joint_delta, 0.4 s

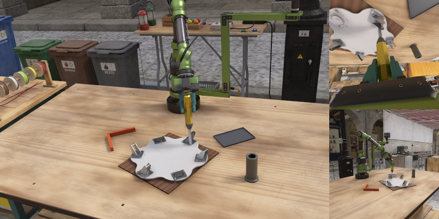R joints -7 -5 18 133 -9 17 4, 356 163 182, 56 22 -80, -36 93 0, 34. Camera 1436 589 783, -80 -39 -45, -39 92 -10

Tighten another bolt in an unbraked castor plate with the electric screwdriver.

R502505501506500488506466
